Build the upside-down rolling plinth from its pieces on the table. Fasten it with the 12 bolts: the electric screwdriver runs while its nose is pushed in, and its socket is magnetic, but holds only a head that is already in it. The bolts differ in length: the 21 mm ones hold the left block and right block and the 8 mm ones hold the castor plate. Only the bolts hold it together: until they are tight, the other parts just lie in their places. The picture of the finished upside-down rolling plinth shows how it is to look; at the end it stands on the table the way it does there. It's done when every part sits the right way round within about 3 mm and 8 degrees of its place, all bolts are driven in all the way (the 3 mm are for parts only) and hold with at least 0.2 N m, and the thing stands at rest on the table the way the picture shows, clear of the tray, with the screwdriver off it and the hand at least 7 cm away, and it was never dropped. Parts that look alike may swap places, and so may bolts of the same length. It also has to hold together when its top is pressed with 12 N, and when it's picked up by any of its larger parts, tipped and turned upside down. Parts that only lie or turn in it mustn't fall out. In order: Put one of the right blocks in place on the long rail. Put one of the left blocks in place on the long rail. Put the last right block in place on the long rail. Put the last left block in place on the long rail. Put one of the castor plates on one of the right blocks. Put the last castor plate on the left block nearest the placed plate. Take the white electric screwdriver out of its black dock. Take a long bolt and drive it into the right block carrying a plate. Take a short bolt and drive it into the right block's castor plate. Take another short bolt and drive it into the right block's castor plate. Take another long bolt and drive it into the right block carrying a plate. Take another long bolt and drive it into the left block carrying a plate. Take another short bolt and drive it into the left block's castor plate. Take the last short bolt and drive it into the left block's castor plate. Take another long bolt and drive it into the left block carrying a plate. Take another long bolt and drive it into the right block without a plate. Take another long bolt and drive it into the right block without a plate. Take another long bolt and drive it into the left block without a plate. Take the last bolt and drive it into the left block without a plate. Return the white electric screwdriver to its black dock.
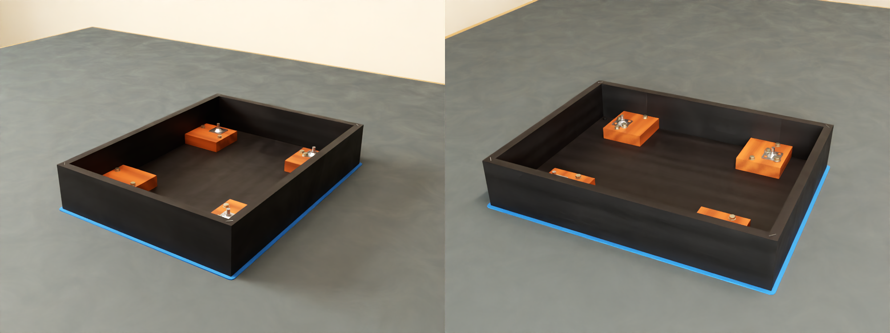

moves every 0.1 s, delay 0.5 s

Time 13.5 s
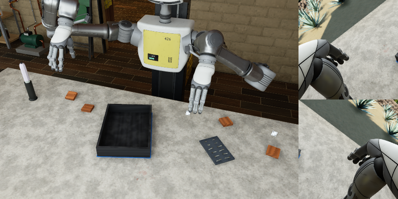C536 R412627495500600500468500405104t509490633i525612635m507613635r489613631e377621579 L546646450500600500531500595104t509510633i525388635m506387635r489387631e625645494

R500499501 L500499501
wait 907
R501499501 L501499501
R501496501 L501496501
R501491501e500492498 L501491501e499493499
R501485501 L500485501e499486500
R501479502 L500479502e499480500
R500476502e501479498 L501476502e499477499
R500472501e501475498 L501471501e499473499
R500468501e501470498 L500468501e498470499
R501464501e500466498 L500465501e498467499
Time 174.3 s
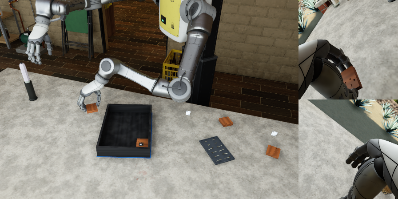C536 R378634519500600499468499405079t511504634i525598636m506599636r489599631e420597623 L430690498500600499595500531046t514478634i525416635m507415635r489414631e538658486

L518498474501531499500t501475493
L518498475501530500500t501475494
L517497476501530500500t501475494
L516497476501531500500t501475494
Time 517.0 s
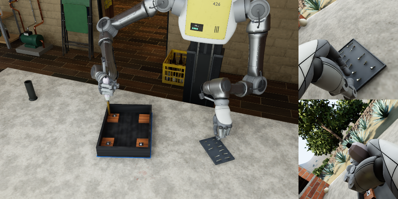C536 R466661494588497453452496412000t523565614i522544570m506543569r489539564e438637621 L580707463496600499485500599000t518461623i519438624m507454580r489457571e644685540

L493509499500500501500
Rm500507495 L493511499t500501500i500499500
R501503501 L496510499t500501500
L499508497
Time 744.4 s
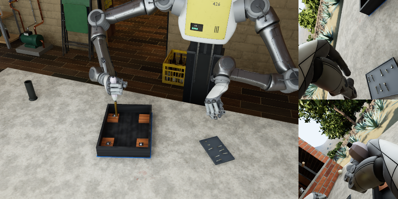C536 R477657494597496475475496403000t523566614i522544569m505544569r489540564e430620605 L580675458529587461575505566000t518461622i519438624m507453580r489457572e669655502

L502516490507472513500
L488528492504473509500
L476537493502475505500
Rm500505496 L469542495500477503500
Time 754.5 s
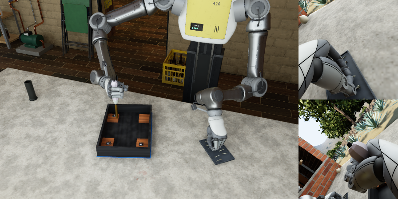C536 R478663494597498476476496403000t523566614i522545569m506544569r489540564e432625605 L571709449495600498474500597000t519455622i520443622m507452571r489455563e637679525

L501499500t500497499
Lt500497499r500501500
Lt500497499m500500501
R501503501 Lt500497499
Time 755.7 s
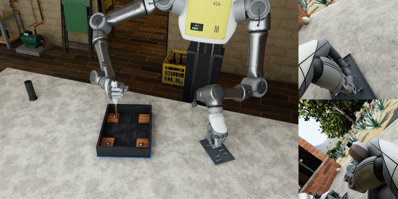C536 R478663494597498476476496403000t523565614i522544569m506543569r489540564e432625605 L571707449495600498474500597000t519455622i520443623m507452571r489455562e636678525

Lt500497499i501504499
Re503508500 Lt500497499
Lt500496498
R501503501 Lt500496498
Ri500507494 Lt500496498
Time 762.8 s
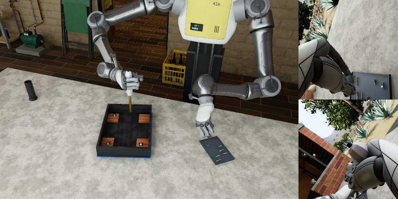C536 R501643486600495491491496400000t523566614i522545569m506544569r489540564e431622594 L567695451545583465557503582000t519455622i520443623m507452571r489455562e644665505

R550489483500491502500 L489499513484524493500t500496499
R550490483500491502500 L481502517484525494500t500496498
R550489484500491502500 L474505520483526495500t500497498e502493494
R549489485500491501500 L468508521483525497500t500497498
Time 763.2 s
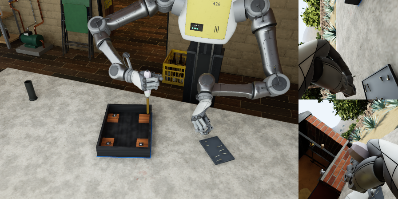C536 R521638480600495505505497400000t523565614i522544569m506544569r489540564e435623578 L565693453540564434584504555000t519455622i520443623m507452571r489455562e653660501

R546488485500492501500 L466510520483524499500t500496499e490498495
R538490488499494502500 L474508508488517500500t500496499
R528492492499495502500 L487503492495508501500t500496499
R516494496r500507493 L496500488t500497498
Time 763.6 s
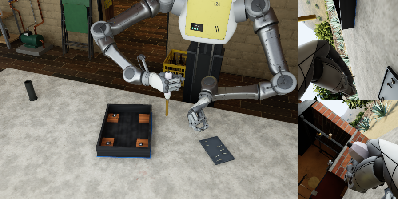C536 R542634473598496519519497402000t523565614i522544569m506544569r489540564e442623559 L556693458517542411598504520000t519455622i520443623m507452571r489455562e657657500

Lt500497498
Lt500497498
L500498501t500496499
Lt500496499
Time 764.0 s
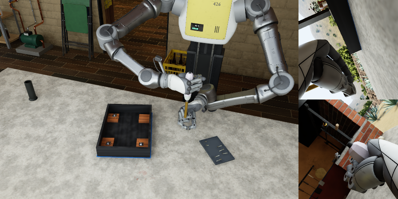C536 R558630468595496530530496405000t523565614i522544569m506544569r489540564e451620544 L545695461495525403600504496000t519455622i520443623m507452571r489455562e653656498

R501499501 Lt500496499
Lt500497498
Lt500497498
Lt500497498
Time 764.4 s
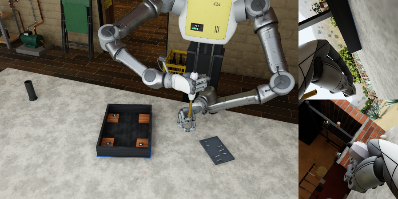C536 R560630467595496530530497405000t523565614i522544569m506544569r490540564e452620543 L544695459494525403600504495000t519455622i520444623m507452571r489455562e654656497

Lt500496499
Rr499507494 Lt500496499
Lt500496499
Lt500496498
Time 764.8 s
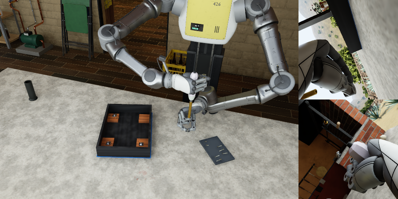C536 R560630467595496530530497405000t523565614i522544569m506544569r490540564e452620543 L544695459494525403600505495000t519455622i520444623m507452571r489455562e654656497

Lt500497498
Lt500497498
Lt500496499
Lt500496499
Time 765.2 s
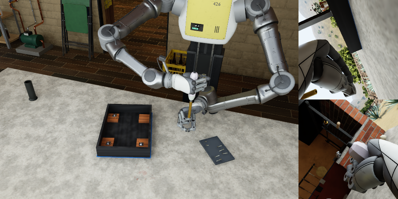C536 R560630467595496530530497405000t523565614i522544569m506544569r489540564e452620543 L544695459494525403600505495000t519455622i520443623m507452571r489455562e654656497

Lt500496499
Lt500497498
Lt500497498
Lt500497498
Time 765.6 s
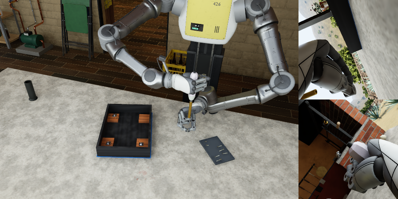C536 R560630467595496530530497405000t523565614i522544569m506544569r489540564e452620543 L544695459494525403600505495000t519455622i520444623m507452571r489455562e654656497

Lt500496499
Lt500496499
Lt500496499
Rm500505495r500507493 Lt500497498
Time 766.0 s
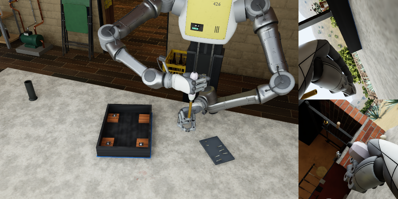C536 R560630467595496530530497405000t523565614i522544569m506544569r489540564e452620543 L544695459494525403600505495000t519455622i520444623m507452571r489455562e654656497

Lt500497498
Lt500497498
Rr499507493 Lt500496499
Lt499496499
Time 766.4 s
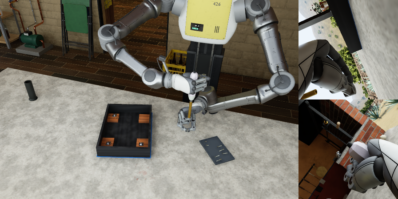C536 R560630467595496530530497405000t523565614i522544569m506544569r489540564e452620543 L544695459494525403600505495000t519455622i520443623m507452571r489455562e654656497

Lt499496499
Lt500496498
Ri501506494 Lt499497498
Lt499497498
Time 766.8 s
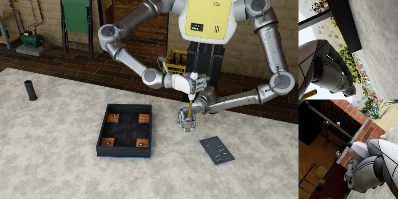C536 R560630467595496530530497405000t523565614i522544569m506543569r490540564e452620543 L544695459494525403600505495000t519455622i520444623m507452571r489455562e654656497

Lt499496498
Lt499496499
Lt499496499
Lt499496499
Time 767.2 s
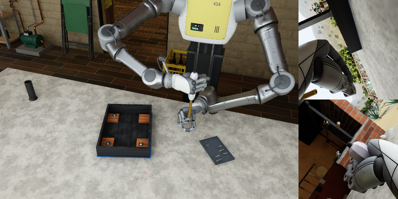C536 R560630467595496530530497405000t523566614i522544569m506543569r489540564e452620543 L544695459494525403600505495000t519455622i520443623m507452571r489455562e654656497

Lt499496498
Lt499497498
Lt499497498
Rm500506496 Lt499496498
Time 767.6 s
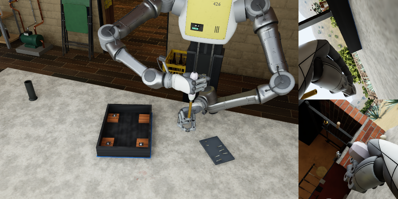C536 R560630467595496530530497405000t523566614i522544569m506543569r489540564e452620543 L544695459494525403600505495000t519455622i520443623m507452571r489455562e654656497

Lt499496499
Lt499496499
Lt499496499
Lt499497498
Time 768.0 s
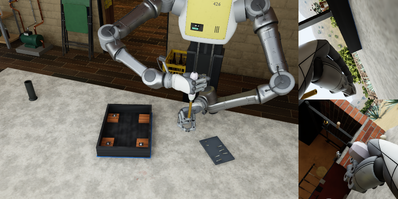C536 R560630467595496530530497405000t523566614i522544569m506543569r489540564e452620543 L544695459494525403600505495000t519455622i520444623m507452571r489455562e654656497

Lt499497498
Lt499497498
Lt499496499
Lt499496499
